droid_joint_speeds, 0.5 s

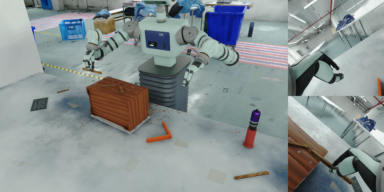R joints 55 40 -14 108 85 -127 89, 562 -200 260, 1 14 -99, 100 -6 0, 0, tips 14 33 104, 14 46 106, 5 38 53. L joints 42 71 -6 93 88 -72 47, 605 399 316, 30 -24 -92, -95 -7 -29, 6, tips 13 -26 104, 13 -52 105, 5 -36 62. Torso joints 229. Base. Camera 1434 701 750, -74 -46 -49, -51 86 -4

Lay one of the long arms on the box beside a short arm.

[0.14, -0.23, -0.06, -0.16, 0.07, 0.16, -0.53, 1.00, 0.000, 0.000, 0.000, 0.000, 0.000, 0.000, 0.000, 0.000, 0.000, 0.00, 0.00, 0.00, 0.00, 0.00, 0.00, 0.00, 0.94, 0.000, 0.000, 0.000, 0.000, 0.000, 0.000, 0.000, 0.000, 0.000, -0.001, 0.000, 0.000, 0.000]
